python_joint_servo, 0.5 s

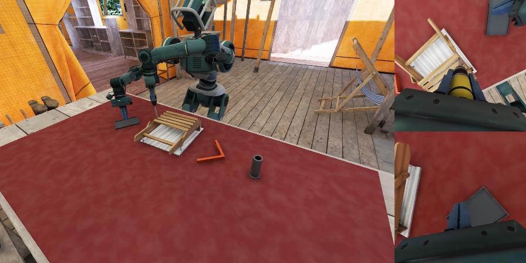R joints 56 35 -54 82 -111 76 4, 577 -165 60, 24 34 -91, 54 -83 -16, 2. L joints 112 13 -109 80 -66 81 16, 498 29 211, 1 0 -100, -71 -71 0, 34. Torso joints 331. Base. Camera 1087 734 598, -67 -48 -57, -57 82 -2
right.servo_j([0.984, 0.613, -0.945, 1.430, -1.944, 1.327, 0.075])
right.gripper.move(0.002)
left.servo_j([1.956, 0.231, -1.900, 1.388, -1.156, 1.422, 0.275])
left.gripper.move(0.034)
torso.move(0.331)
base.move(0.000, 0.000, 0.000)

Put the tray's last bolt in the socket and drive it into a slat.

right.servo_j([0.847, 0.613, -0.810, 1.617, -1.825, 1.339, 0.834])
right.gripper.move(0.003)
left.servo_j([1.951, 0.232, -1.904, 1.391, -1.160, 1.416, 0.276])
left.gripper.move(0.000)
